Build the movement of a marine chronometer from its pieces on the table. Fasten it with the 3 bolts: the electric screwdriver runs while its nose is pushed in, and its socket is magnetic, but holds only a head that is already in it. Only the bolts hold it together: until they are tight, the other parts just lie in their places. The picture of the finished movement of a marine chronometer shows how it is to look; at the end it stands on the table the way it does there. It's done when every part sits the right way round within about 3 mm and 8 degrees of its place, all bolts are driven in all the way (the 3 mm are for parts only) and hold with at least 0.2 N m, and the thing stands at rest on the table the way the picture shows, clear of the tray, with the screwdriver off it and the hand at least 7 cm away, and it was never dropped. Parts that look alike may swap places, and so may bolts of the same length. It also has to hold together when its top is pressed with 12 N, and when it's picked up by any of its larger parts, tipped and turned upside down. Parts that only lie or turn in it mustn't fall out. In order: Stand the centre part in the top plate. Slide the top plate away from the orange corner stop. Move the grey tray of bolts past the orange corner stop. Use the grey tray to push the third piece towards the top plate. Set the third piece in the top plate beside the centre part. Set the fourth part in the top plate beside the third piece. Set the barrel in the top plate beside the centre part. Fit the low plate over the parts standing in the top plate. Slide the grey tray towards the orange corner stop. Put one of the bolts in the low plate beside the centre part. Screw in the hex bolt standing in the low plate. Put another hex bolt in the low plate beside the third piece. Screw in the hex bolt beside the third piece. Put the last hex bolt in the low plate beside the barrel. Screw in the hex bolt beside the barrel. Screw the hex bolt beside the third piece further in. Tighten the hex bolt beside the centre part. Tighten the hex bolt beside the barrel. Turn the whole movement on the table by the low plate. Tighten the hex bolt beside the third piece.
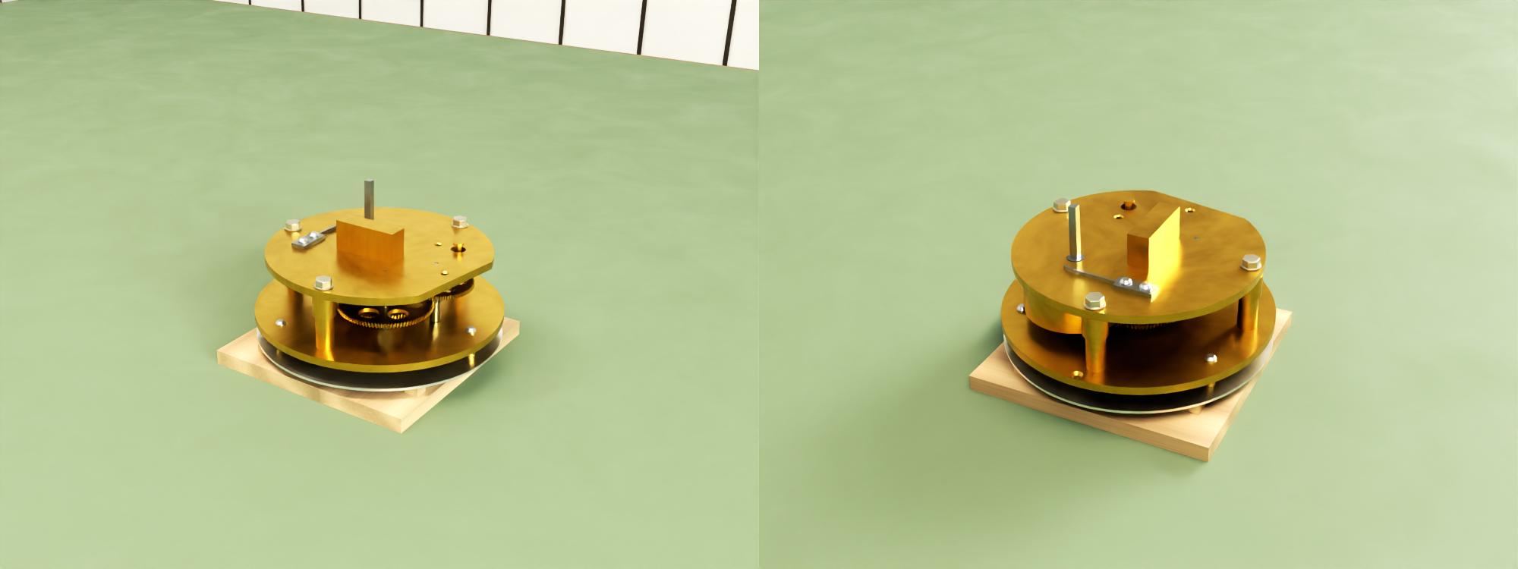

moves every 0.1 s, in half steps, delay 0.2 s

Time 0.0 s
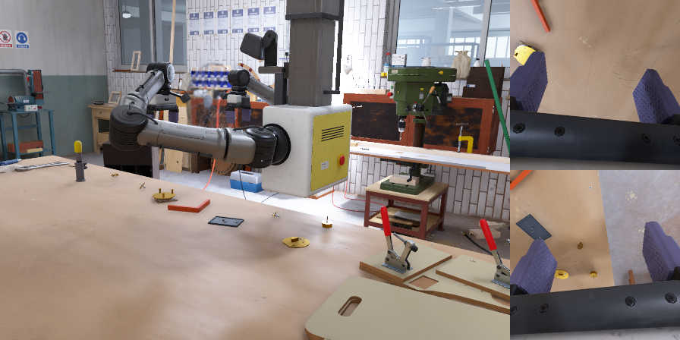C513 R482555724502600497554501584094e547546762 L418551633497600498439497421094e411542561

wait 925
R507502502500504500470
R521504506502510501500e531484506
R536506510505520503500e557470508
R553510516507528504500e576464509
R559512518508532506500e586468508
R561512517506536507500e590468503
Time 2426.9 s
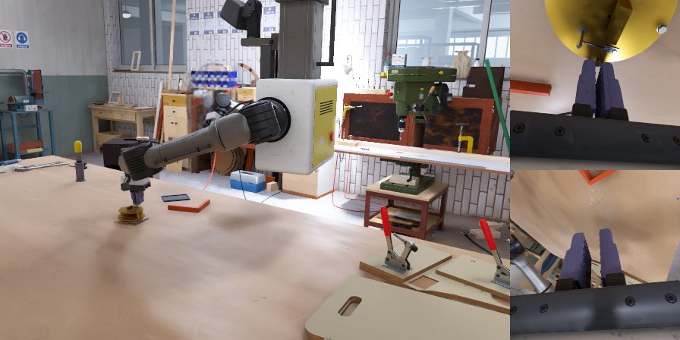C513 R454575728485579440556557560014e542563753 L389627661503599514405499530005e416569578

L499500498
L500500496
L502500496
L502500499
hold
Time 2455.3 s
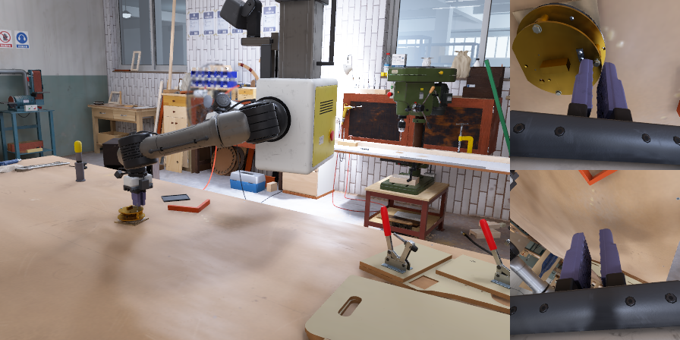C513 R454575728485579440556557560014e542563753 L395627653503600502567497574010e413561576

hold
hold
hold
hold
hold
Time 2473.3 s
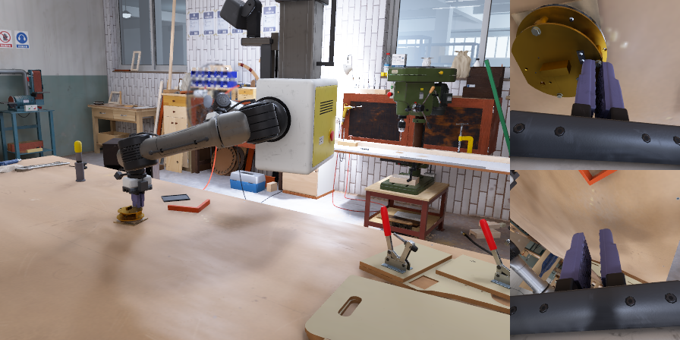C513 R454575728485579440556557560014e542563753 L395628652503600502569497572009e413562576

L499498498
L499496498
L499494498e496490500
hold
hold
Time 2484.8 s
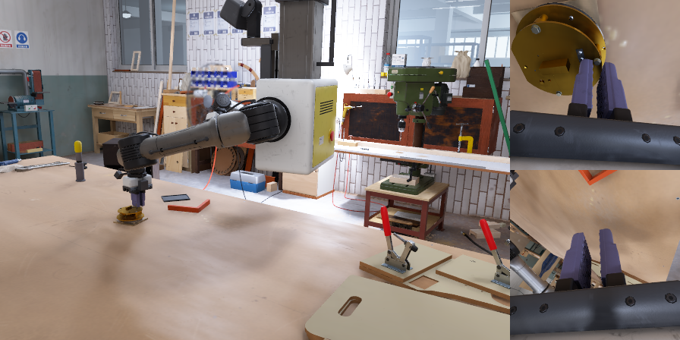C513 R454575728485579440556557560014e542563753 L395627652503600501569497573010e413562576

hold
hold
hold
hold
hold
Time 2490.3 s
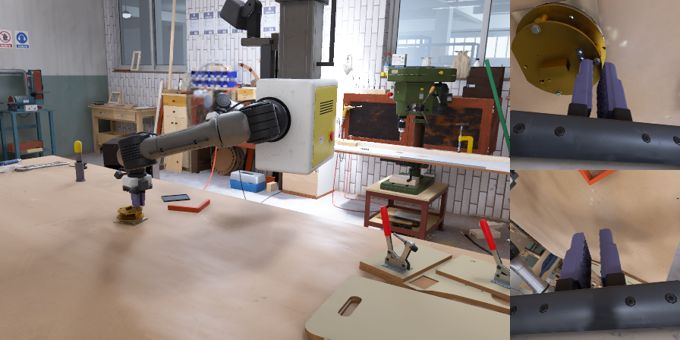C513 R454575728485579440556557560014e542563753 L395627652503600501569497573010e413562576

L505500509500418500500
L506500513500400500500
L504502514500394500500e506508513
L499502514500392500500
L497500514500392500500
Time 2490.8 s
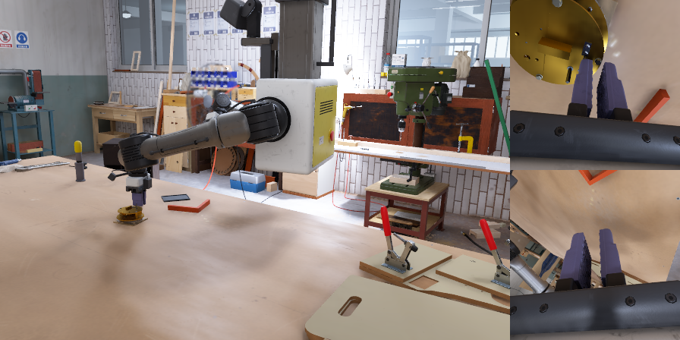C513 R454575728485579440556557560014e542563753 L395627655502600503527497596010e414563577

L494500513500392500500
L493500511500392500500e504504514
L491500508500394500500
L487498506500394500500
L486500504500392500500
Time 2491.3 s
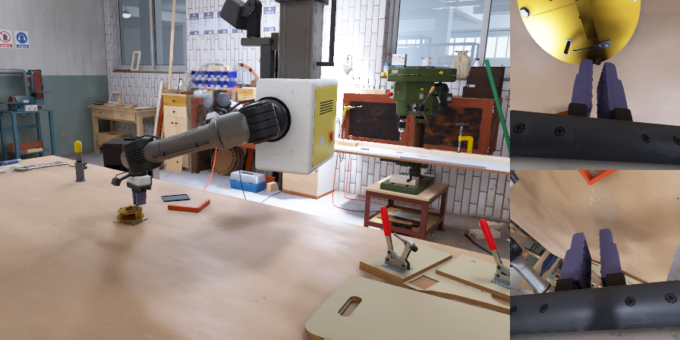C513 R454575728485579440556557560014e542563753 L392627660499600503435497576010e415565581

L487502501500392500500
L486500499500394500500e502504503
L485500495500394500500
L488498496500402500500
L492500495500422500500
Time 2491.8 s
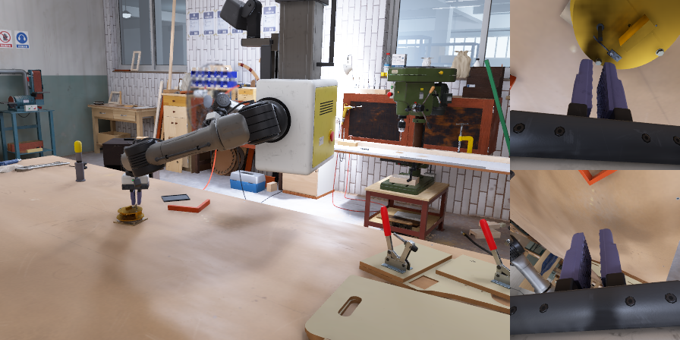C513 R454575728485579440556557560014e542564753 L386627660497600500402497478010e417567583

L496502498500450500500
L498502497500478500500
L499502498500494500500
L500504500
hold
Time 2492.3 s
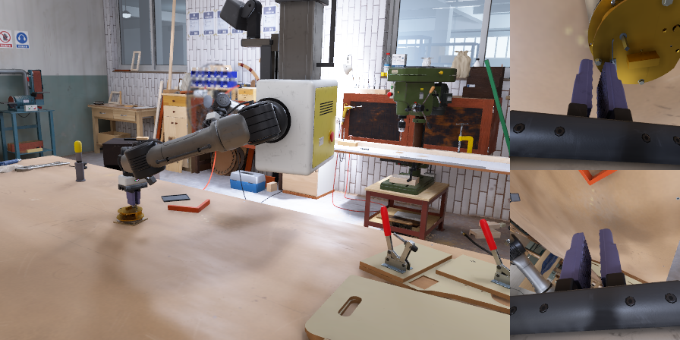C513 R454575728485579440556557560014e542564753 L384627657497600498431497427010e417569582

hold
L500500500500500500497
hold
hold
hold
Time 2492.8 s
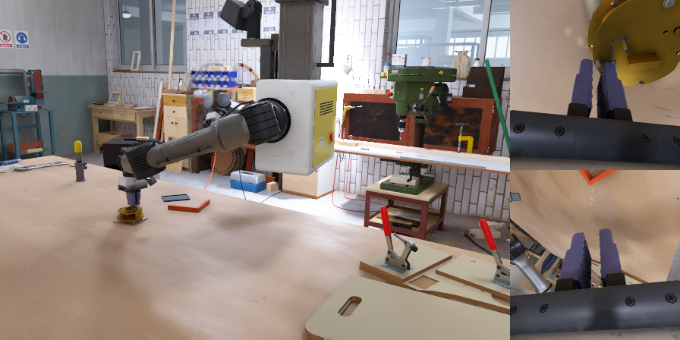C513 R454575728485579440556557560014e542564753 L384628657497600498432497427010e417569582

L500500500500500500497
hold
L501500502500510500500
L502500503500530500507
L505500504500558500500e497488502
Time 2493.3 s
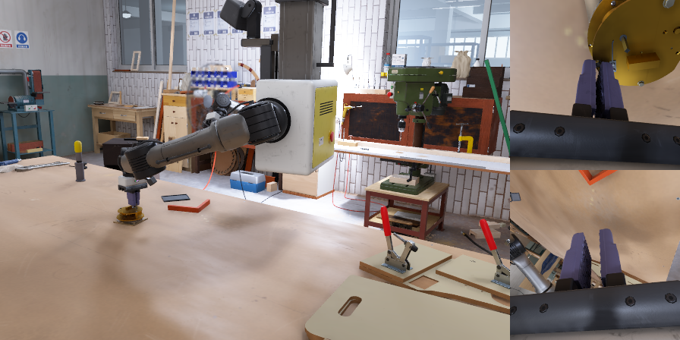C513 R454575728485579440556557560014e542564753 L384628657497600498432497427005e417569582

L510500505500584500500
L512500504500600500500
L514500503500606500500
L513500499500608500500e497490495
L514500496500608500500
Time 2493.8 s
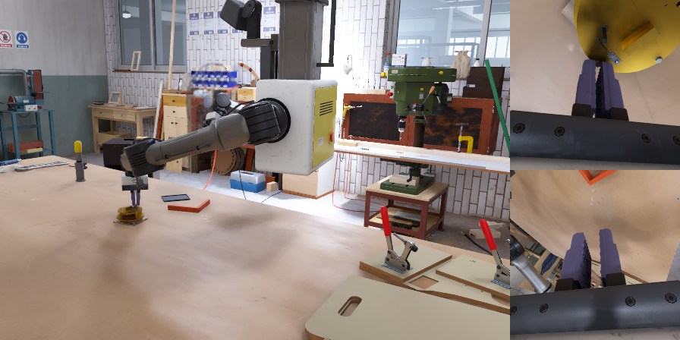C513 R454575728485579440556557560014e542564753 L386628660497600500401497486005e417567583

L513500494500608500500
L512500493500606500500
L510500489500608500500e493488488
L507500489499608498500
L506500487499608498500
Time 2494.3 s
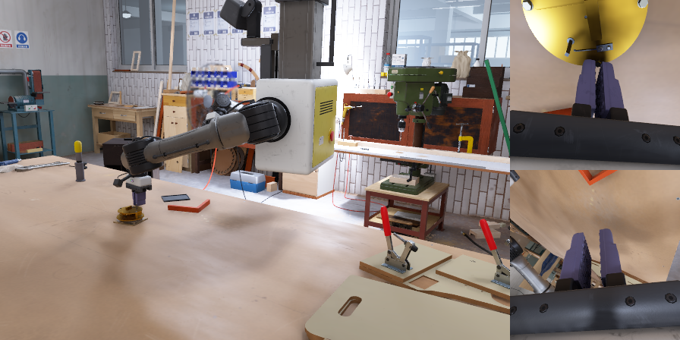C513 R454575728485579440556557560014e542563753 L392628660498600503434497575005e416566581

L503500486500606500500
L501500486500606500500e492486486
L499500487500608500500
L497500488500598500500
L497500490500576500500
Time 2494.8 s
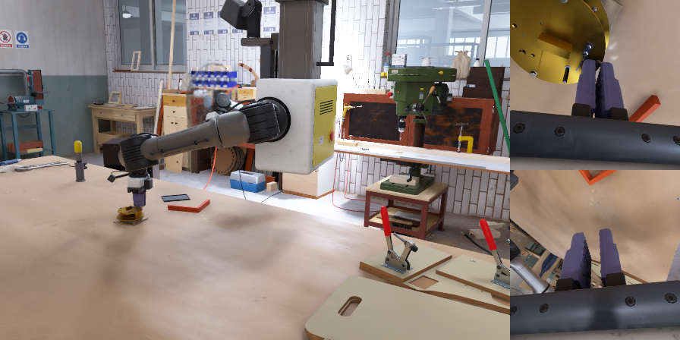C513 R454575728485579440556557560014e542563753 L395628656501600503516497599005e414563577

L497500495500552500515
L498500497499524498505
hold
L502500499500500500500
hold
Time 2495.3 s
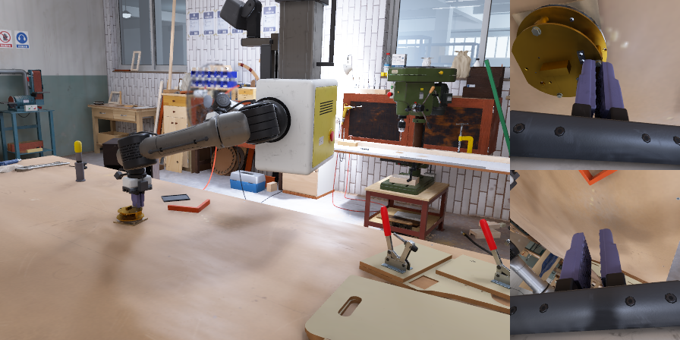C513 R454575728485579440556557560014e542563753 L395628652503600501569497572008e413562576

L495496496500500500497
L500492500
hold
hold
L497500499498498501497
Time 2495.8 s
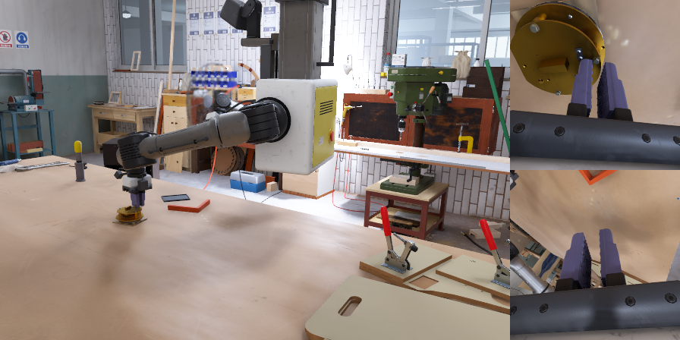C513 R454575728485579440556557560014e542563753 L395627652503600501570497572014e413561575

hold
L499500498500500500500
hold
L500500500
hold
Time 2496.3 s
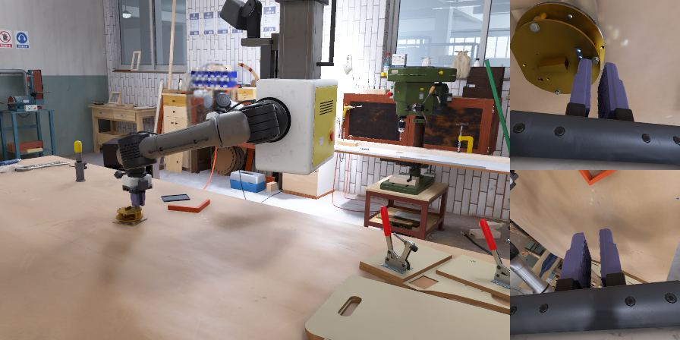C513 R454575728485579440556557560014e542563753 L395627652503600501569498572012e413561575

hold
hold
L500500500500500500503
L500500500500500500503
L500500500500500500503
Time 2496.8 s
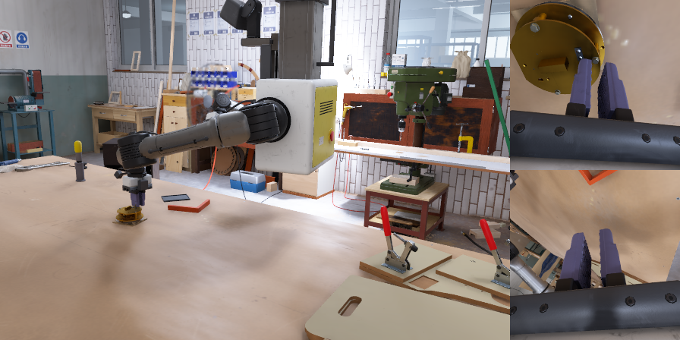C513 R454575728485579440556557560014e542563753 L395627652503600501569497572012e413561575

L500500500500500500503
L500500500500500500503
L499500498500500500497
hold
hold
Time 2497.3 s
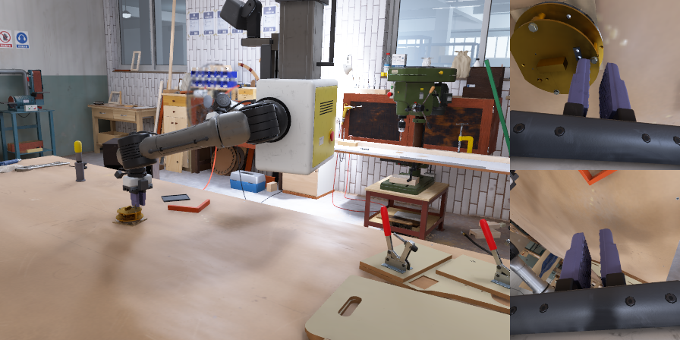C513 R454575728485579440556557560014e542563753 L395627652503600501569497572014e413561575

hold
hold
hold
L500500500500500500503
hold
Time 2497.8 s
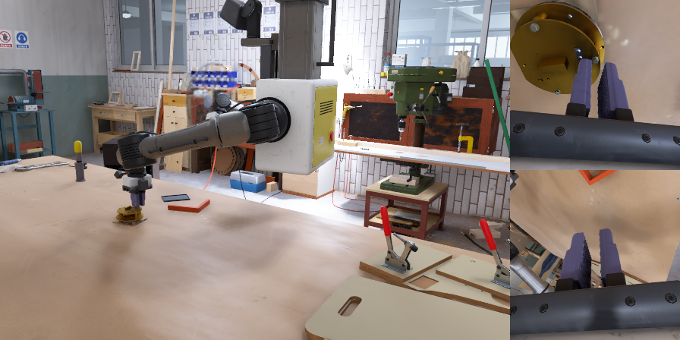C513 R454575728485579440556557560014e542563753 L395627652503600501569497572012e413561575

hold
hold
L500500500500500500497
L497500499500500500497
hold
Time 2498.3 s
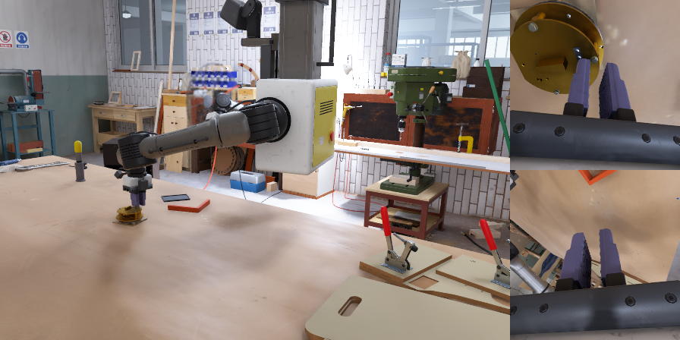C513 R454575728485579440556557560014e542563753 L395627652503600501569497572014e413561575

hold
hold
hold
hold
hold
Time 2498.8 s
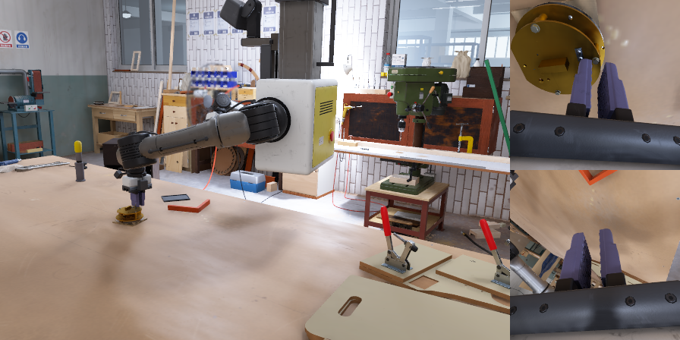C513 R454575728485579440556557560014e542563753 L395627652503600501569497572011e413561575

hold
L500500500500500500503
L500500500500500500503
L500500500500500500503
L500500500500500500503
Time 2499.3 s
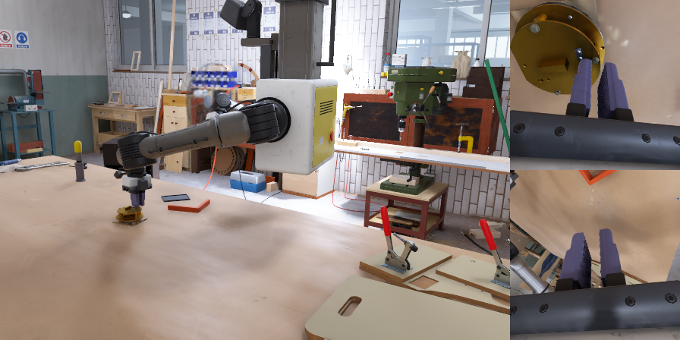C513 R454575728485579440556557560014e542563753 L395627652503600501569497572011e413561575

L499500498500500500497
hold
hold
hold
L499500498498500501497
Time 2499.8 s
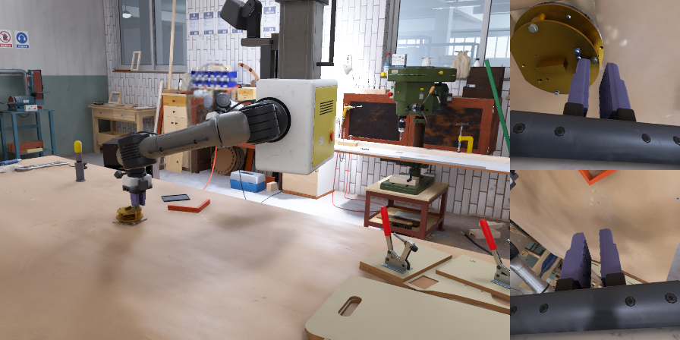C513 R454575728485579440556557560014e542563753 L395627652503600501569497572015e413561575

hold
hold
hold
hold
hold
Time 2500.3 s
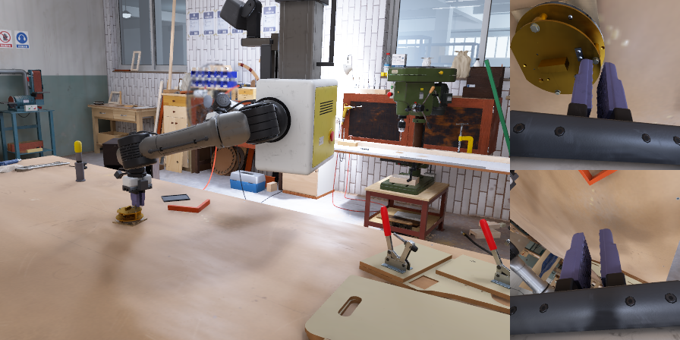C513 R454575728485579440556557560014e542563753 L395627652503600500569498572010e413561576

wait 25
L500500500502498499500
L500500500502480499500
L501500502502458499500
L503500505500430500500e500500504
L503500510500406500500
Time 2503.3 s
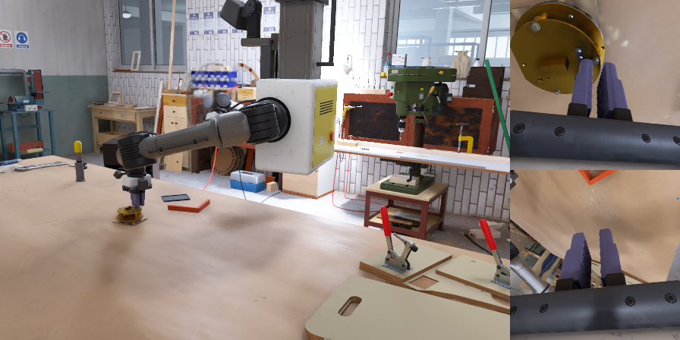C513 R454575728485579440556557560014e542563753 L395627652503600501565497576010e413561575

L502500515500396500500
L501500513500394500500
L498500513498392501500e506506513
L495500510498392501500
L491500512500394500500
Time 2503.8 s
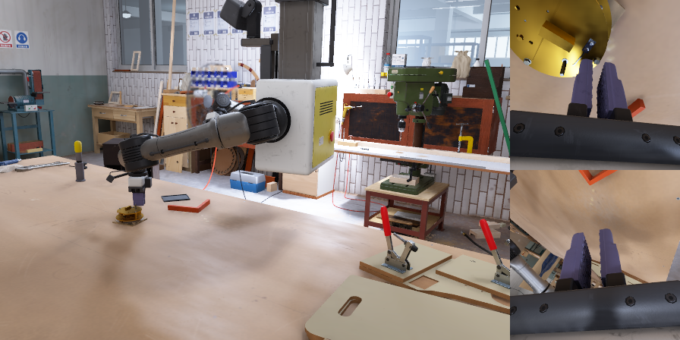C513 R454575728485579440556557560014e542564753 L394627657501600504489496599010e414563577

L490500511500394500500
L490500506500394500500e504504511
L489502504500394500500
L488502503500394500500
L487502501500392500500
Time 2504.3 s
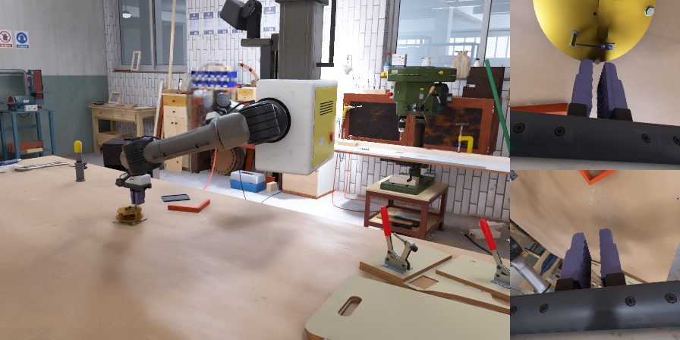C513 R454575728485579440556557560014e542564753 L390627660498600502416497555010e415565581

L487500498500392500500e502504503
L488500496500396500500
L490500495498414501500
L491502493498436501500
L496502498500464500500
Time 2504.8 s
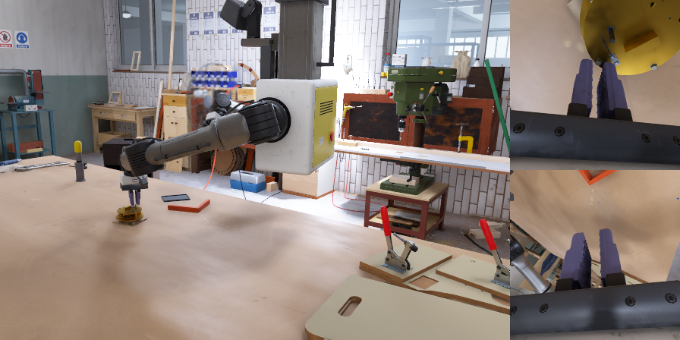C513 R454575728485579440556557560014e542563753 L384627658496600499412497453010e417567582

hold
L500502500500498500500
L500504500
hold
L500502500500500500497
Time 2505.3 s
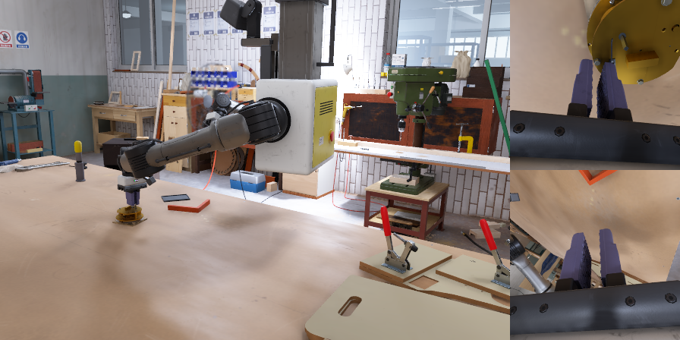C513 R454575728485579440556557560014e542563753 L383628656497600498431496428010e417568582

hold
hold
hold
L500500500500500500497
hold
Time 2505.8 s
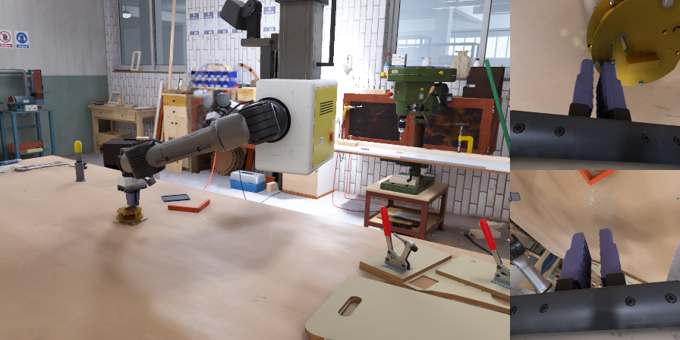C513 R454575728485579440556557560014e542563753 L383628656497600498431496428005e417569582

L500500500500502500500
L501500502500520500507
L505498504500544500500
L508500505501572502500
L510500505500594500500e496488500
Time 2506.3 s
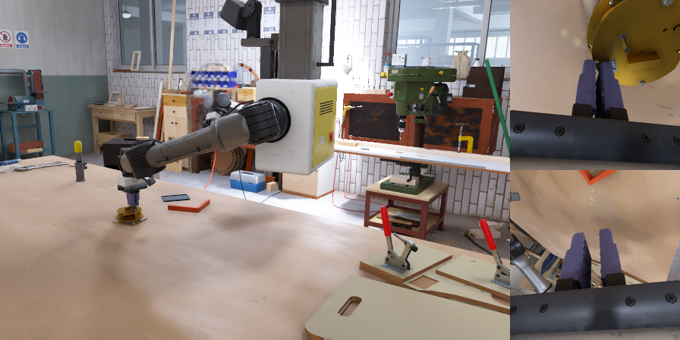C513 R454575728485579440556557560014e542563753 L383628656497600498429496429005e417569582

L512500504500602500500
L513500502500606500500
L513500499500606500500
L511500496500606500500e496488493
L510500494500608500500
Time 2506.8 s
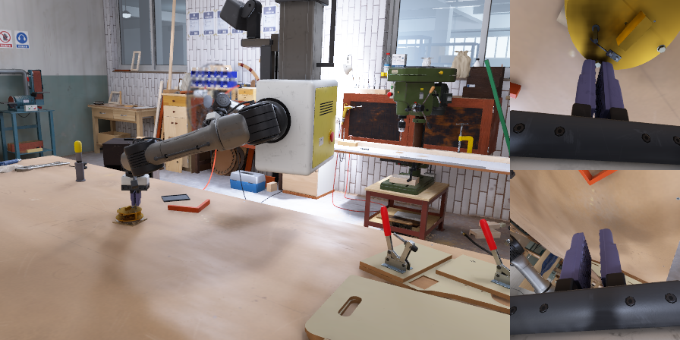C513 R454575728485579440556557560014e542564753 L387628660496600501400496508005e416567582

L509500492500608500500
L507500489500606500500
L506500487500608500500
L503500486500608500500e492486486
L502500487498608501500
